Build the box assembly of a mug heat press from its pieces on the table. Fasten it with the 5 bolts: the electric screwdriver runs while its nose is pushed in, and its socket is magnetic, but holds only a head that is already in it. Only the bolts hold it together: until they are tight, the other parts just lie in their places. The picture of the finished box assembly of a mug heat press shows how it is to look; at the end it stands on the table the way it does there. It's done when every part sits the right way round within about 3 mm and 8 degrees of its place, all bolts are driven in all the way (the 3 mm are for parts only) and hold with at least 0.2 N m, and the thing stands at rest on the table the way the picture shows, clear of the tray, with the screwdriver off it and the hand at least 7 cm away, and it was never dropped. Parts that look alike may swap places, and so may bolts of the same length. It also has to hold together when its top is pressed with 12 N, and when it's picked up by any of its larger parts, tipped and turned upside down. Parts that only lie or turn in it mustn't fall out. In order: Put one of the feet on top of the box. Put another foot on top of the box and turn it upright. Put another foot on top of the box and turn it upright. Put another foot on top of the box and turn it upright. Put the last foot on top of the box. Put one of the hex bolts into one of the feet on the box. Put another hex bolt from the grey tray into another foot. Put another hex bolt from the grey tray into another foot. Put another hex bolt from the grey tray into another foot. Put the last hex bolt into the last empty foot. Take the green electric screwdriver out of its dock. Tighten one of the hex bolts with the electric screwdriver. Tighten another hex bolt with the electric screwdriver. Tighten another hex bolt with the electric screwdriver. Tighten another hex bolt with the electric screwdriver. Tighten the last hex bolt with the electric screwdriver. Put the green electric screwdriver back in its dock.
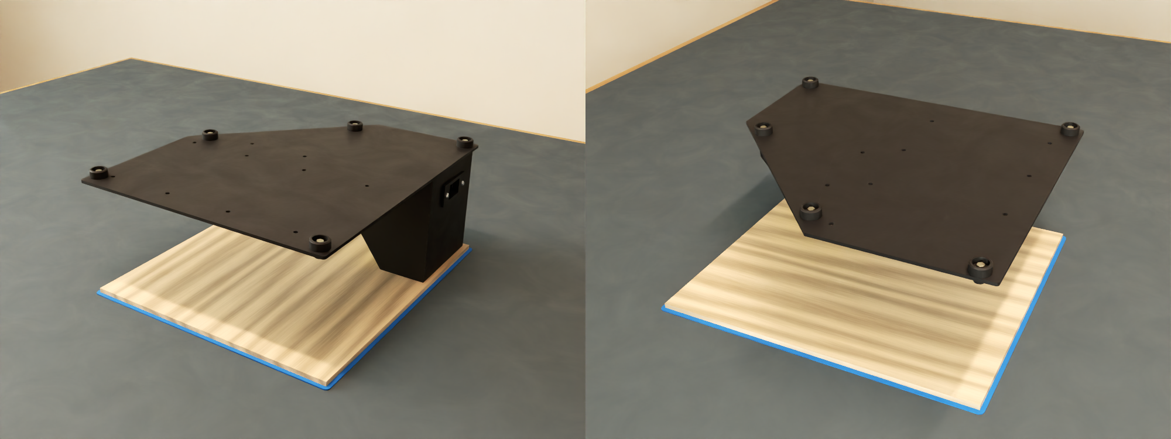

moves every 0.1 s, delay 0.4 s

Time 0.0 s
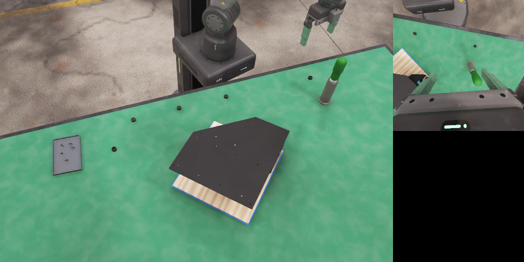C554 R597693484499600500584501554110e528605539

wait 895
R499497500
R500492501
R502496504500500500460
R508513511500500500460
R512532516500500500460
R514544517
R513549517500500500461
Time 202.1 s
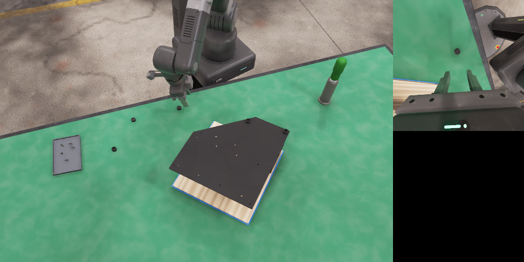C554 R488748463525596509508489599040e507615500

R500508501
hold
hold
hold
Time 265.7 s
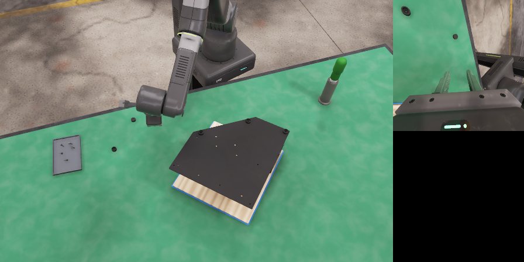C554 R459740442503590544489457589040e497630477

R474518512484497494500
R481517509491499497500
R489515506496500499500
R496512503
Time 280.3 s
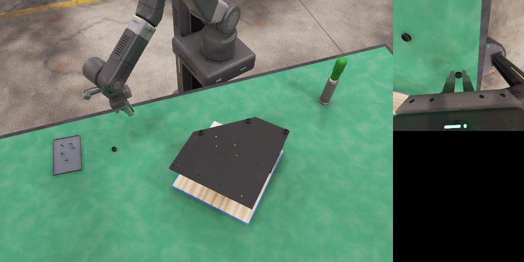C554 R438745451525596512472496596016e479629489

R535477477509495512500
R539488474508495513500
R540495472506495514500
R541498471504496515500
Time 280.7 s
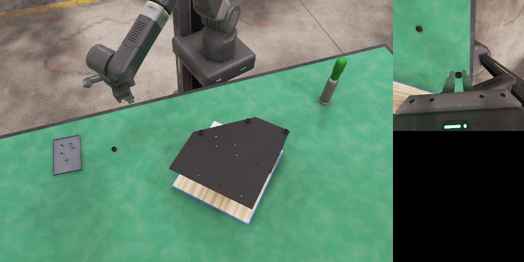C554 R443727447513596525468480593016e488624491

R542499471503496516500
R541499471502496517500
R540499470500496517500
R540498469499496516500
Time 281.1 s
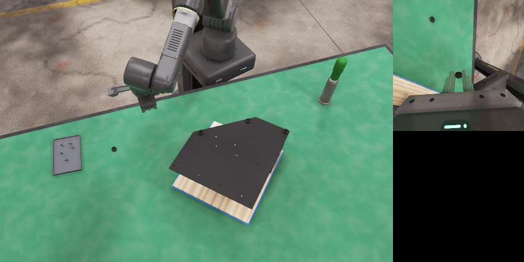C554 R460723435491593535468464587016e502622487

R540498469497496517500
R540499469495496517500
R541498469494496517500
R541498469492496517500
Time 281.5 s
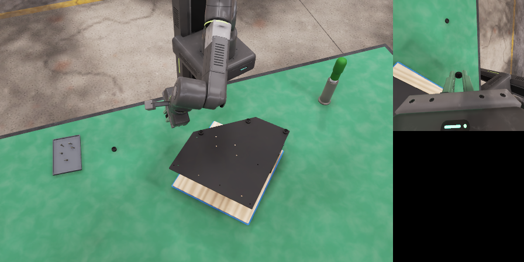C554 R479722420463586535473454585016e519626478

R541499469491495517500
R541498468489495516500
R542497468488495515500
R542497467486495515500
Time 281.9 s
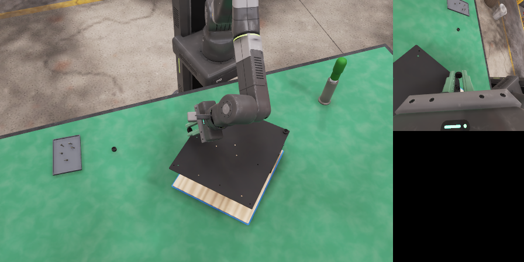C554 R497722406440576525480456587016e532632472

R542497467485495514500
R542497467484494513500
R542497467483494512500
R542498467482493511500
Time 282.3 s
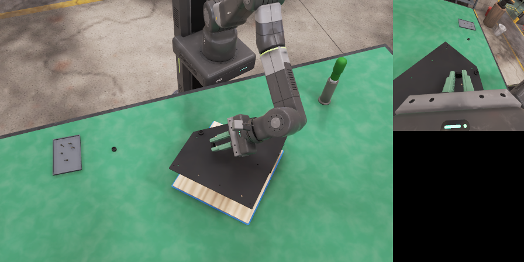C554 R513721394425565510483465592016e543638468

R541499469484494509500
R537501472488495506500
R531505477492497503500
R523510484496498502500
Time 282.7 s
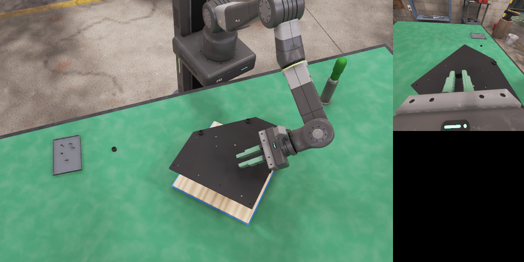C554 R532720379414549489480485597016e555648463

R515512490498499501500
R506510496
R501506500
hold
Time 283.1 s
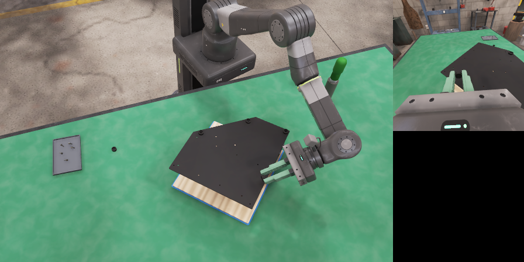C554 R547721368411540477474499597016e565660459

R499501501
hold
hold
hold
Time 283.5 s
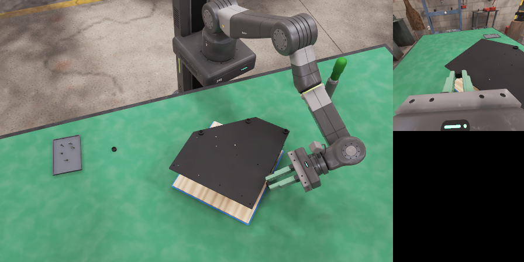C554 R550725366411539476474500597016e568666457

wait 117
R498499501
R494500500
R489500499
R484501497
R482501496
R482500496
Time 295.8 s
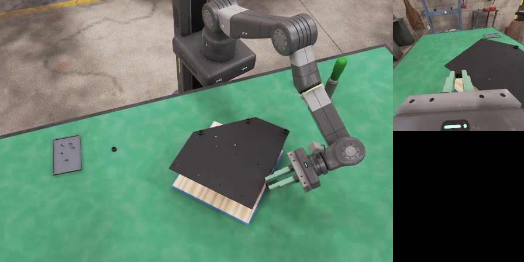C554 R549726366411539476474500597016e567666457

R485500497
R486500498
R489501499
R491502499
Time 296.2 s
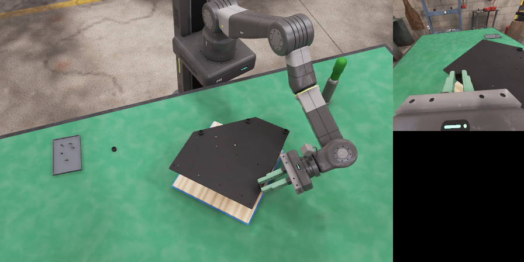C554 R543726364411539476474500597016e564666455

R493503499
R496504500
R499503501
R500502501
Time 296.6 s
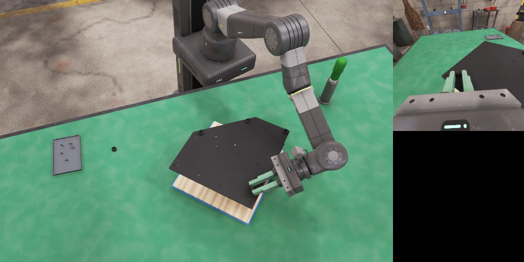C554 R537727363411539476474500597016e561665454

R500501501
hold
hold
hold
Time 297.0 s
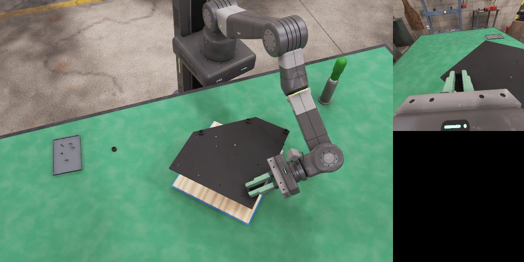C554 R536729362411539476474500597016e560665454

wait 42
R499500502500500500515
R499500502500500500512
hold
hold
hold
R500498501500500498500
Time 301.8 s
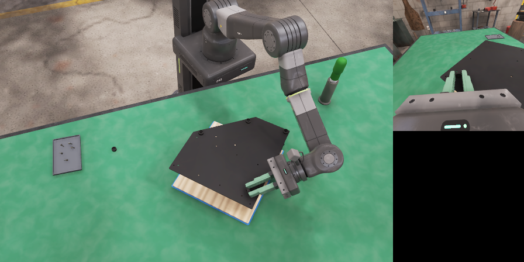C554 R536729362411539476474500596016e560666454

R500496500501500496500
R500496501502500491500
R500497501504500484500
R499498501506500479500
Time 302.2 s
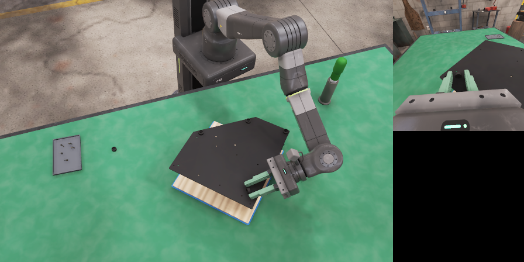C554 R535729363411539476474500597028e560665454

R499498501507500475500
R499499501507500473500
R500498501507500473500
R500498501507500473500
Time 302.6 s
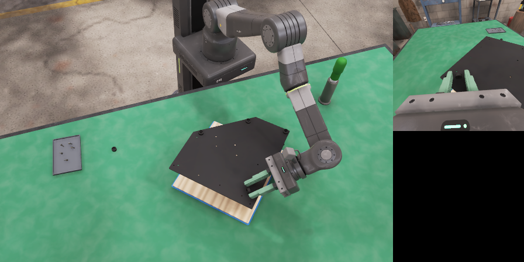C554 R535728362417551478474500597028e558661455

R500499501507500473500
R500498501506501474500
R500498501506501475500
R500498501506500476500
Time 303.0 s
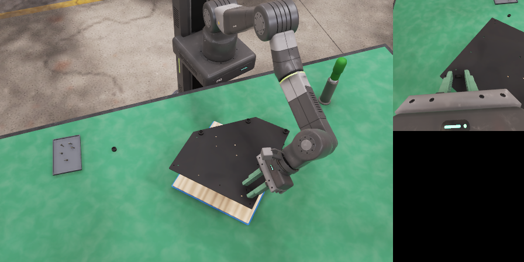C554 R535728363442580485474499597028e551654457

R500498501506500478500
R500499501505500481500
R499500501504500483500
R499500501503500486500
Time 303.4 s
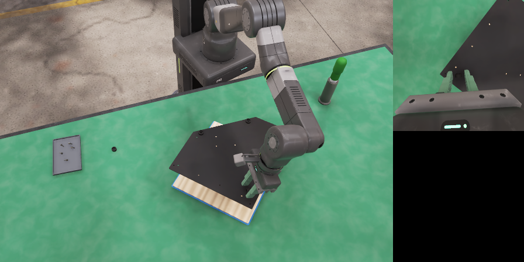C554 R535728362477597494474500597028e542651456

R500499501503500488500
R501500501503500490500
R500501501502500492500
R499502501501500495500
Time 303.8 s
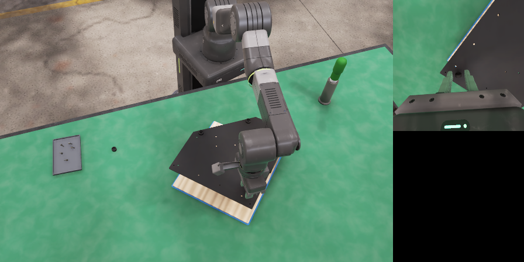C554 R534728362508600503474500597028e532654452

R500501502
R500501502
R500500501500500500500
hold
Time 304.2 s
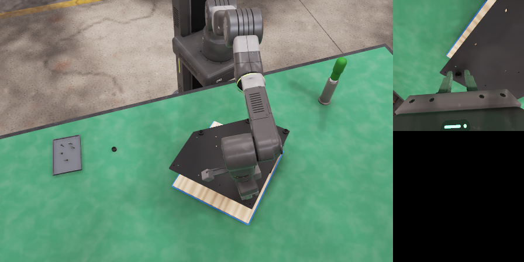C554 R534729362521598506474499597028e529656451

hold
hold
hold
hold
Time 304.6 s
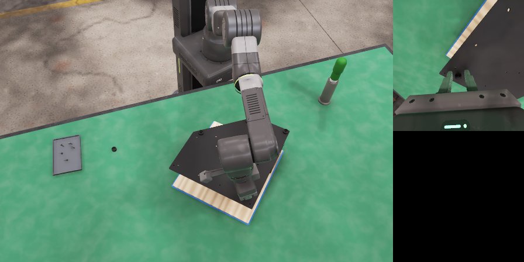C554 R534730362523597507474499597028e529657450

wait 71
R501500502
R502502502
R502502501
R501502501
hold
hold
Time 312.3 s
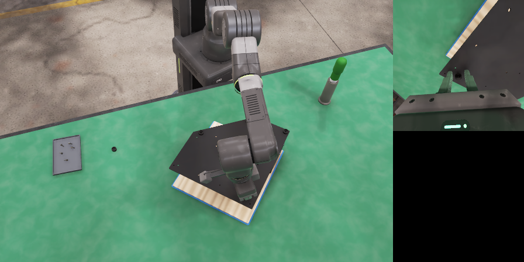C554 R534730362522597507474499597028e529657450

R500499501500501500482
hold
hold
hold
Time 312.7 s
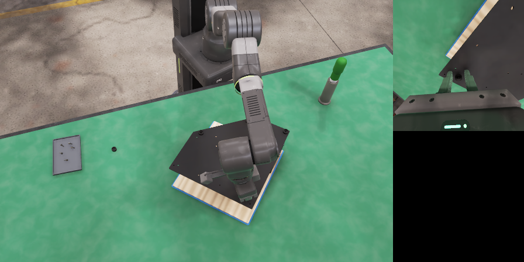C554 R534731362522597507474499597028e529657450

hold
hold
hold
hold
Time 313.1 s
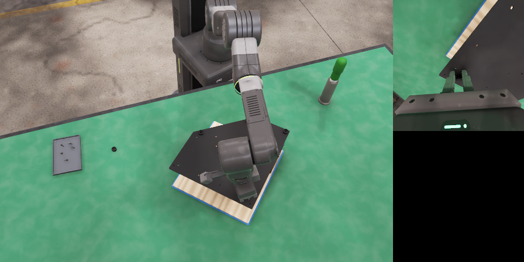C554 R534731362523597507475499597016e529657450

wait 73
R500498501
R500494501499500501500
R500491501499500503500
R501490500498499509500
R501492498496499517500
R500494496494500523500
R499495495493500526500
R499497494492500528500
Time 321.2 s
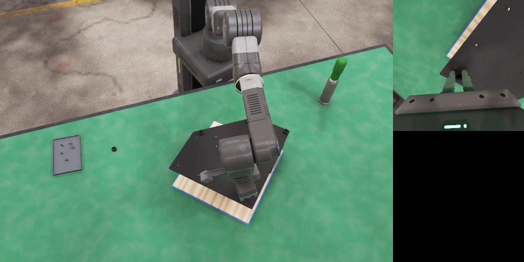C554 R534729362521598506475500597016e529656451

R500497494492500529500
R500498494493500528500
R499498493493500528500
R499498493493500528500
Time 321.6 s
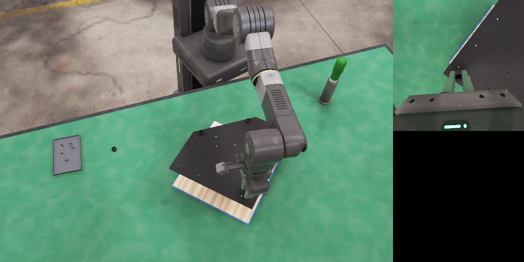C554 R534726360486599497475499597016e541655454

R500498495493500526500
R501498495493499524500
R500499496494499522500
R500501498495500520500
